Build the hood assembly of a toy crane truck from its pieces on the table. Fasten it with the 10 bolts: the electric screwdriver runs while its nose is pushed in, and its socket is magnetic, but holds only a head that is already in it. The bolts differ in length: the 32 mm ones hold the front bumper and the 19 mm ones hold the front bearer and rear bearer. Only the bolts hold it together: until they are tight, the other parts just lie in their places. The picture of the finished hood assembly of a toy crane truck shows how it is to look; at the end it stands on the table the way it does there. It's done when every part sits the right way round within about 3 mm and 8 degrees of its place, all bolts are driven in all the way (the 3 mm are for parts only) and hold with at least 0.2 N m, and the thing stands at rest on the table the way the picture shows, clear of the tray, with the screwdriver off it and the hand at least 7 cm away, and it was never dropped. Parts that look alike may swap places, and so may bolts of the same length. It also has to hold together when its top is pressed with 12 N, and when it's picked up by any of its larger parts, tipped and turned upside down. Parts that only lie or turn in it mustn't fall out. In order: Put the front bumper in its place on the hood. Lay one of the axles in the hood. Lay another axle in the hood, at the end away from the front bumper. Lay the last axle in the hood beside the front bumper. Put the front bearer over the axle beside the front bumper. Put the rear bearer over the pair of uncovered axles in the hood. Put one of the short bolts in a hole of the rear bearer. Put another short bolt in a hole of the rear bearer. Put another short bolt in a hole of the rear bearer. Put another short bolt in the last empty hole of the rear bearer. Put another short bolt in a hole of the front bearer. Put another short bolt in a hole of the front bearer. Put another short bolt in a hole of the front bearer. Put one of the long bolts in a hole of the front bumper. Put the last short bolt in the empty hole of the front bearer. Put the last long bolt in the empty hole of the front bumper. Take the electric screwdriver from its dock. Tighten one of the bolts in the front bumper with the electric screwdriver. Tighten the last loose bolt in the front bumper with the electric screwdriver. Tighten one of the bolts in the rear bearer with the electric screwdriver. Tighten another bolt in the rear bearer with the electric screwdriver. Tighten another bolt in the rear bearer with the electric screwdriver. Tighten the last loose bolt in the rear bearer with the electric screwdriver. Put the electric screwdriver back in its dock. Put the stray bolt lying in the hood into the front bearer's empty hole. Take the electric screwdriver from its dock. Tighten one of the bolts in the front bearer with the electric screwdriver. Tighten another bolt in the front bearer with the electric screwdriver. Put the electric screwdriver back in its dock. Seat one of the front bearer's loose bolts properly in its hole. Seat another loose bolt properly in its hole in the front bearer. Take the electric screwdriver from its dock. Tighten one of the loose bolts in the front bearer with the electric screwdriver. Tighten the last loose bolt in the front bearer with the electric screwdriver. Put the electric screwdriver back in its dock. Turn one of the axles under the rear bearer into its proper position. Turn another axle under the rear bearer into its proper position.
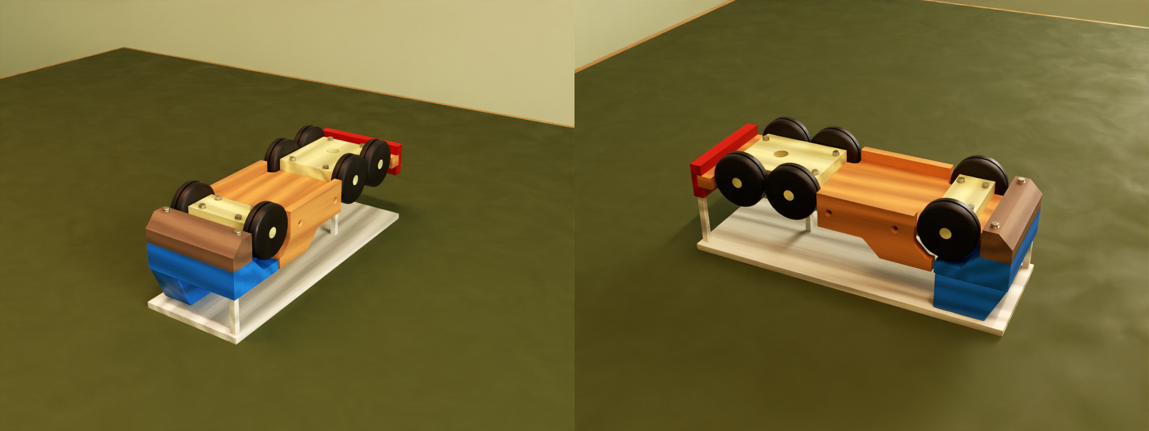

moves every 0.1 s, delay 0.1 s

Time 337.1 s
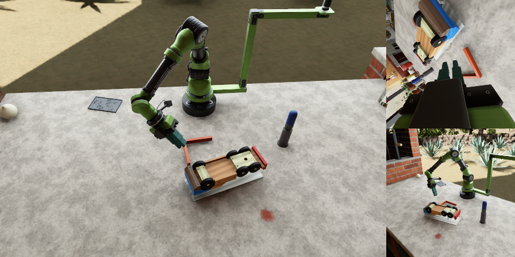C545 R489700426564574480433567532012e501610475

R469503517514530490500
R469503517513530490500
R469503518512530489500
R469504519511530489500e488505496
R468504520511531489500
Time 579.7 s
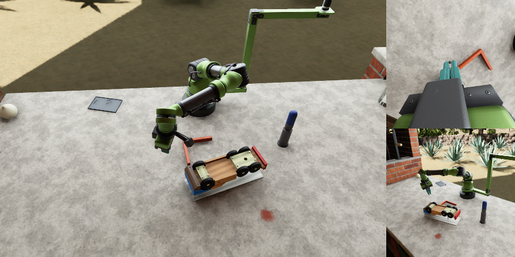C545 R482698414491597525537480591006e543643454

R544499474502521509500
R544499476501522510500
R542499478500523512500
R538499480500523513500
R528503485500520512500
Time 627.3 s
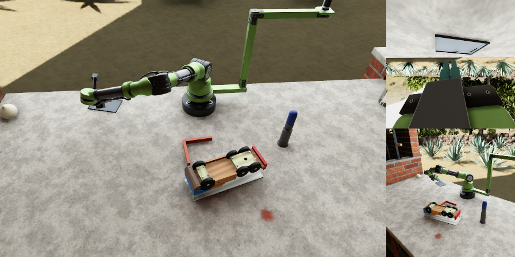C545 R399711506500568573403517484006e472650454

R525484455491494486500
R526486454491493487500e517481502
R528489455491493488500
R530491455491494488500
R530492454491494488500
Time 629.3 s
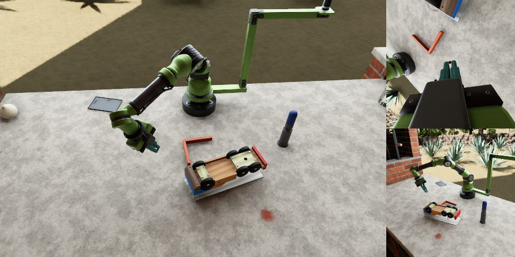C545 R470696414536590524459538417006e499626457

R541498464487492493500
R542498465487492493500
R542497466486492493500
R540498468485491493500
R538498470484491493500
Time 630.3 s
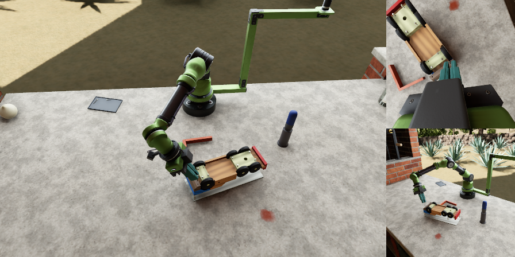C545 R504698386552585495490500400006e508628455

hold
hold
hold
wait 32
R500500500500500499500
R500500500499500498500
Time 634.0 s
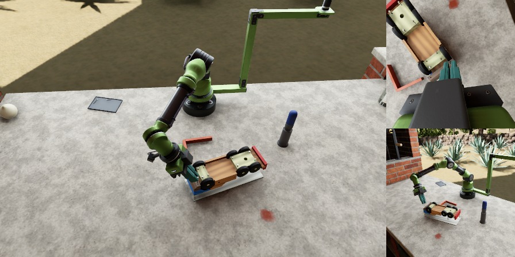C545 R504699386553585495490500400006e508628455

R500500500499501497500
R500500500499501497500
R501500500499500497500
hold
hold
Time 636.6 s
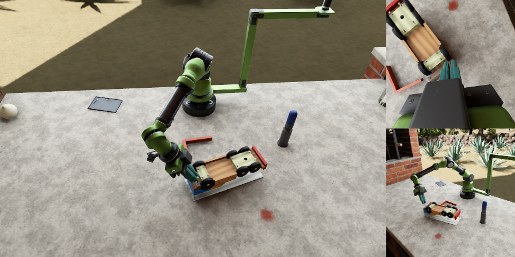C545 R504699386554584493489499401006e508628456

hold
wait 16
R500500500501500498500
hold
hold
hold
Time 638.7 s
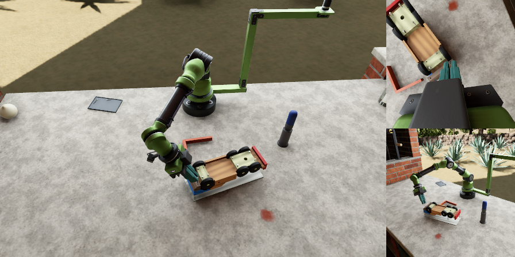C545 R504699386555584494489499401006e507628455

hold
hold
R500500500500500499500
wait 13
R500501500
R500503500
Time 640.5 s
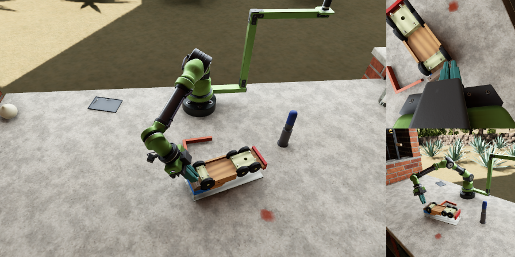C545 R504699386555583494489500401006e507628455

R501504501
R501503501
R500503500
R500503500
R500503500
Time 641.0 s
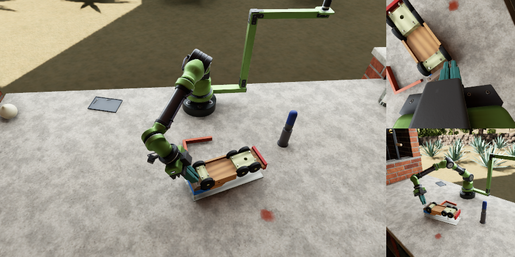C545 R504701386555583494489500401006e507629455

R500504500
hold
hold
hold
hold
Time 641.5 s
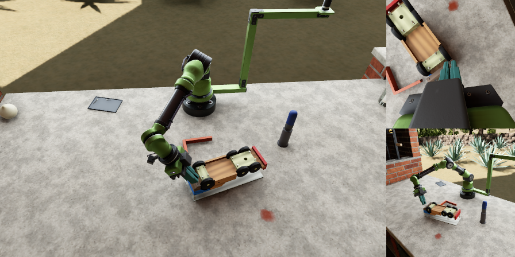C545 R504701386556583493489499401006e507629455

Re485495505
hold
hold
hold
hold
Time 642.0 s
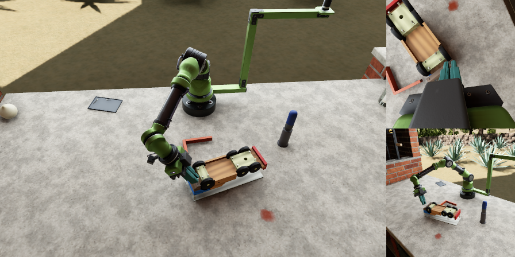C545 R504701386556583493489499401006e503627456

hold
hold
hold
hold
hold
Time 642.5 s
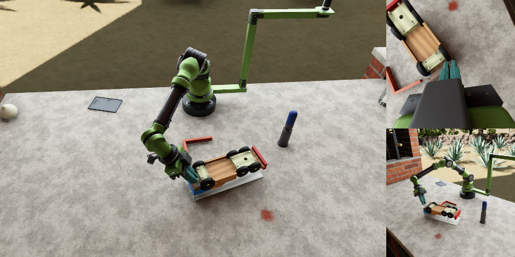C545 R504701386556583493489499401006e503627456

Re492499502
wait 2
R500502501
R500501501
R500500501
R500499500
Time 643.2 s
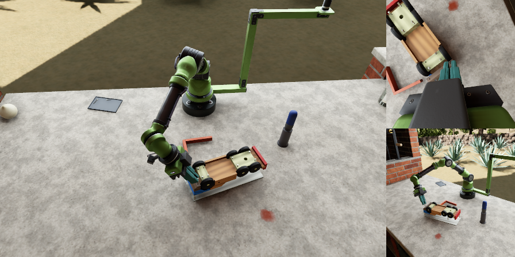C545 R504701386556583493489499401006e501627457

hold
R500499500
hold
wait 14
R500500500500499501500
R500499500
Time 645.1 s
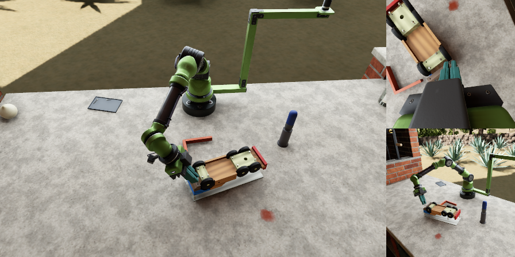C545 R504700386555583494490499401006e501627457

R500498500501500502500
R500498499501500502500
R500498499501499502500
hold
R500500500500500500500
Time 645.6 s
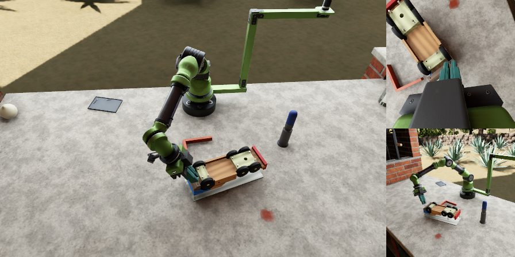C545 R504700385552585496491501400006e501627457

hold
hold
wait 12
R500501500
R500502500
R500503500
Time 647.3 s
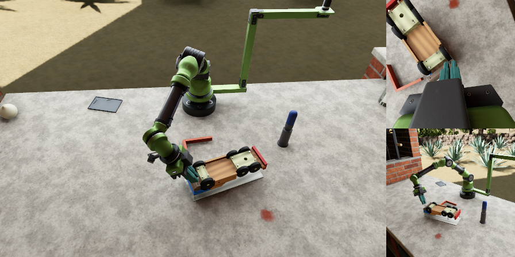C545 R504700385553585495491500400006e501627457

R500503500
R500503500
R500503500
R500504500
hold
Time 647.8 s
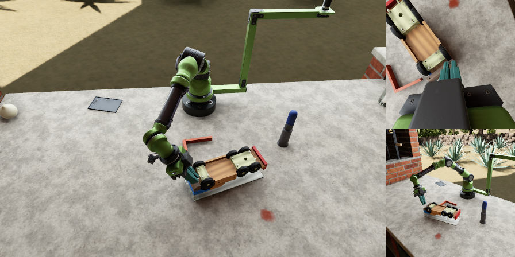C545 R504701385553585495491500400006e501627456

hold
R500503501
hold
hold
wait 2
Re484498504
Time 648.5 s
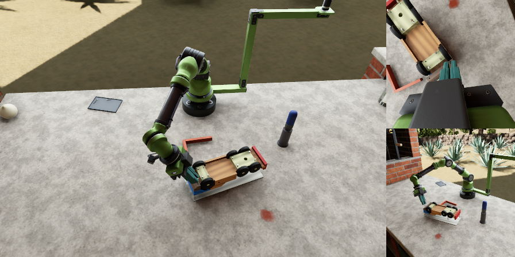C545 R504701385553584495490500400006e501627457

hold
hold
R500502500
R500501500
R500499500
R500498500
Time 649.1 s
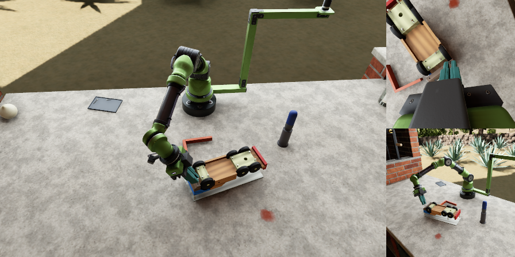C545 R504701385553585495491500400006e497626458

hold
hold
hold
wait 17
R500500500501499499500
hold
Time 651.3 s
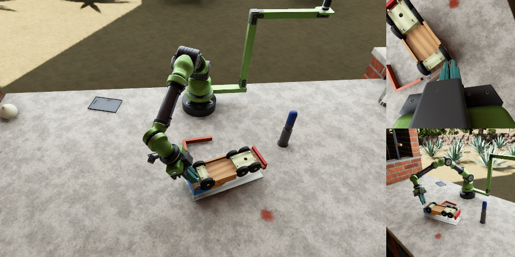C545 R504700385553585496491501400006e497626458

R500501500501499499500
hold
R500500500
hold
hold
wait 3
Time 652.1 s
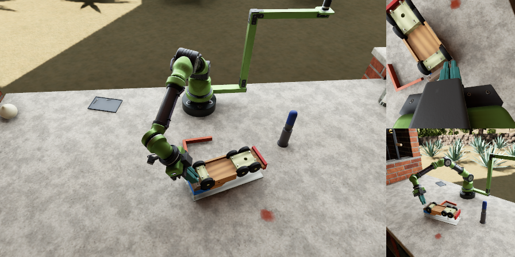C545 R504700385554584497492502400006e497627457

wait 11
R500502500
R500503500
R500504500
R500504500
hold
hold
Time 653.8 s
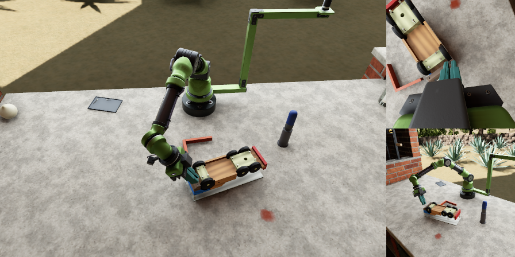C545 R504701385554584497492502400006e496628457

hold
hold
hold
hold
hold
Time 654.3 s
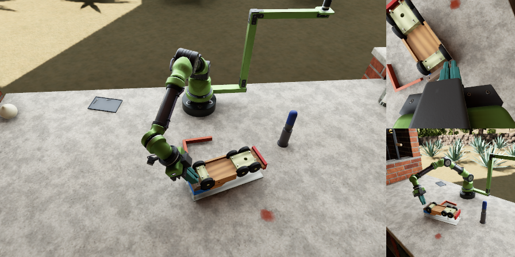C545 R504701385555584497492502400006e496628457

hold
Re489499503
hold
R500503501
R500502501
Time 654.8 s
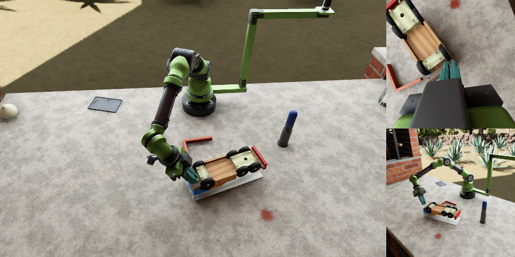C545 R504701385554584497492502400006e493628458

R500501501
R500500501
R500499501
hold
hold
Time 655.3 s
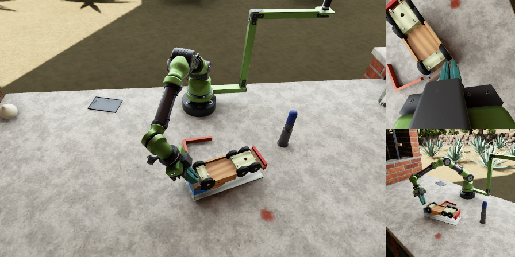C545 R504701386554584497492502400006e494627458

hold
hold
hold
hold
hold
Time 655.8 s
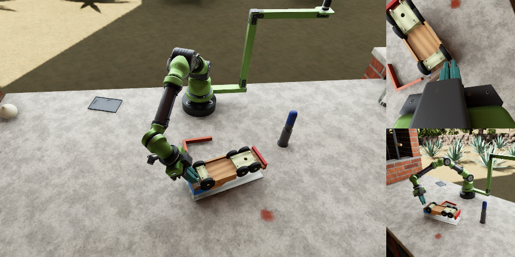C545 R504701386554584497492502400006e494627458

hold
hold
hold
hold
hold
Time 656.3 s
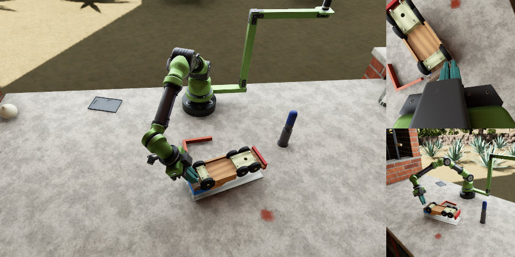C545 R504701386554584497492502400006e494627458

hold
hold
hold
hold
hold
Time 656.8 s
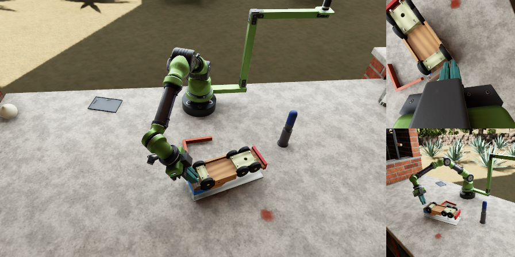C545 R504701386554584497492502400006e494627458

R500501500
R500503500
R500504500
R500505500
hold
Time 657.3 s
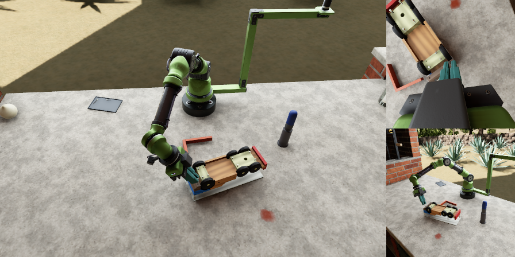C545 R504701385554584497492502400006e493627458

hold
R500504501
hold
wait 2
Re494501501
hold
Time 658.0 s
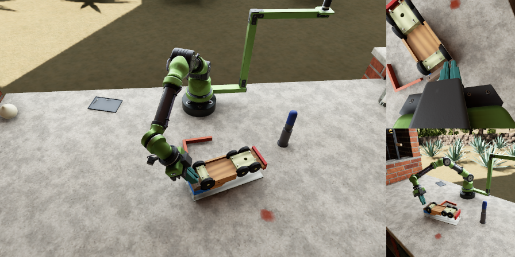C545 R504701385555584497492502400006e492627458

hold
R500503501
R500501500
R500500500
R500499501
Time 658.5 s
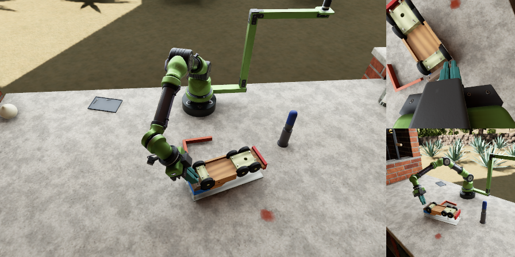C545 R504701385554584497492502400006e492628458

hold
hold
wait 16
R500499500499501501500
R501498500499502502500
R501497500498501502500
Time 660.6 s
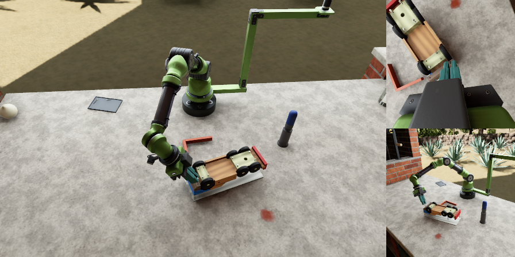C545 R504700386553585496491501400006e492626459

R500498500498501502500
hold
R500500500
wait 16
R500500500501499499500
R501500500502499497500
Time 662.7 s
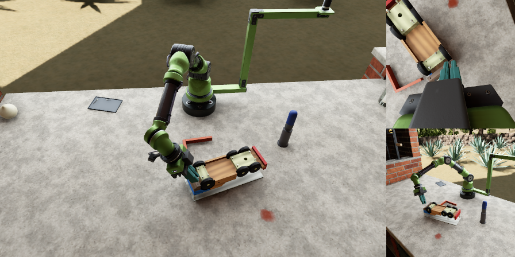C545 R504700386551586494490499401006e493625460

hold
hold
hold
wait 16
R499500500500500502500
R499500500500500503500
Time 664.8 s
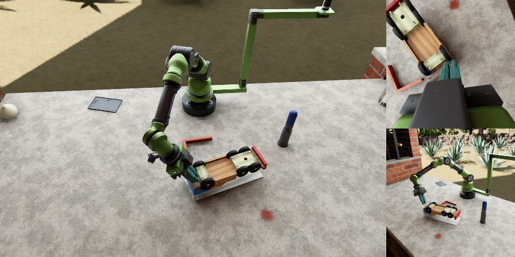C545 R505700386553584496490501400006e493626459

R500500499500500503500
R500500499500500502500
hold
hold
hold
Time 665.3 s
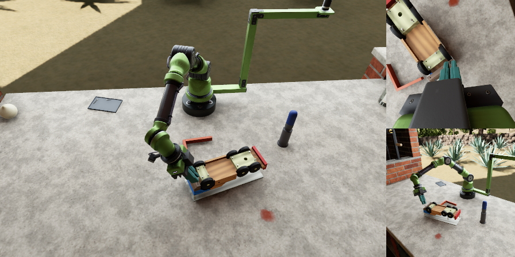C545 R504700385550586496490501400006e494626459

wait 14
R500500500501499499500
R500500500501499498500
R500500500501499497500
R500500500501499498500
R500500500501499499500
hold
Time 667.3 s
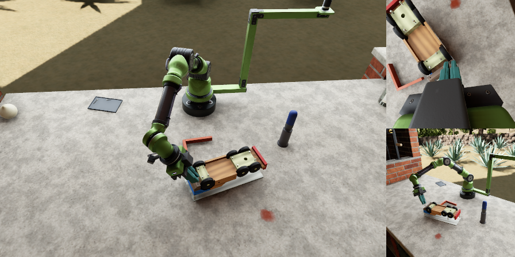C545 R505700385553585498492503400006e492628458

hold
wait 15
R500502500
R500503500
R500504501
R500503500
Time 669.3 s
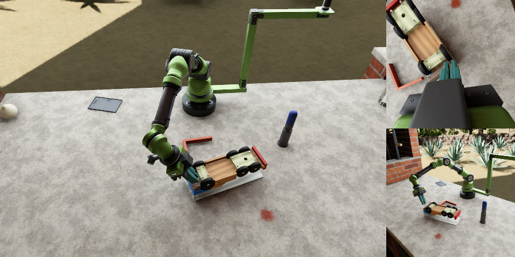C545 R505700385553585499493503400006e492628458

R500503500
R500504500
hold
hold
hold
